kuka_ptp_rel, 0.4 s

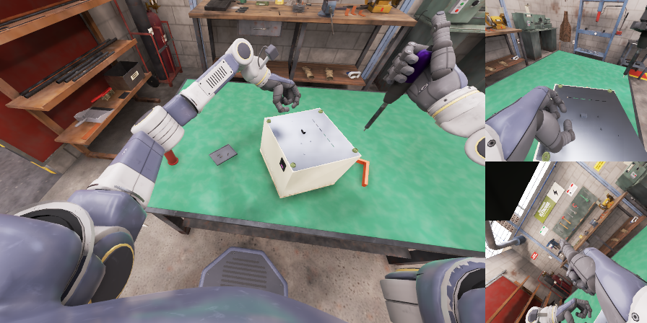R joints 91 88 -78 116 111 -4 71, 506 -234 1235, 44 89 9, 89 -45 11, 0, tips 66 95 80, 22 39 74, 5 33 66, -11 31 65, -29 45 75. L joints 5 81 -59 44 103 -73 -1, 584 -98 1023, -46 -44 -77, -69 72 1, 6, tips 18 -32 107, 18 -62 107, 6 -43 74, -10 -40 66, -21 -39 59. Torso joints 525. Base. Camera 106 7 1376, 57 7 -82, 13 -99 0

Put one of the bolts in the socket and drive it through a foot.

R: PTP_REL {A1 2.39, A2 -2.00, A3 -3.55, A4 -0.13, A5 -2.36, A6 2.32, A7 -1.32}
R: SET_index({index_x -0.4, index_y -0.8, index_z -1.0})
R: SET_little({little_x 0.1, little_y -1.0, little_z 0.1})
L: PTP_REL {A1 0.08, A2 -0.23, A3 -0.03, A4 0.10, A5 -0.05, A6 0.11, A7 -0.12}
L: GRIP(6.4)
SET_torso({t1 1.9})
